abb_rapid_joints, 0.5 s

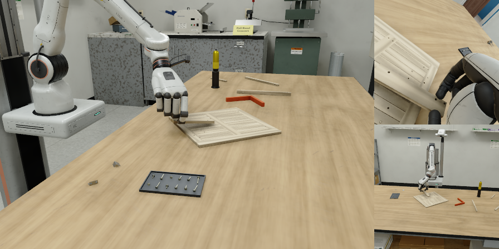R joints -7 13 120 -68 46 89, 603 -45 796, 1 -2 -100, 62 -78 2, 13, tips 24 42 154, 25 89 156, 9 64 89, -14 61 79, -31 59 72. Torso joints 380. Base. Camera 941 -1023 1167, -28 90 -34, 96 29 -1
MoveAbsJ [-6.7,12.8,120.4,-68.2,45.7,89.3], vmax, fine, tool0;
g_MoveTo 12.6;
Set_thumb [23.7,42.3,153.9];
Set_index [24.8,88.6,155.9];
Set_middle [8.8,63.9,88.9];
Set_ring [-14.2,60.8,79.4];
Set_little [-31.2,59.2,72.1];
Set_torso [380.0];
Set_base [0.0,0.0,0.0];

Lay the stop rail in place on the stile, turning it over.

MoveAbsJ [-6.6,15.5,121.1,-71.3,43.5,94.6], vmax, fine, tool0;
g_MoveTo 0.0;
Set_thumb [24.5,50.3,150.9];
Set_index [26.0,81.1,152.8];
Set_middle [8.9,64.0,88.8];
Set_ring [-14.4,61.2,79.1];
Set_little [-30.6,59.2,72.1];
Set_base [0.2,0.2,0.0];
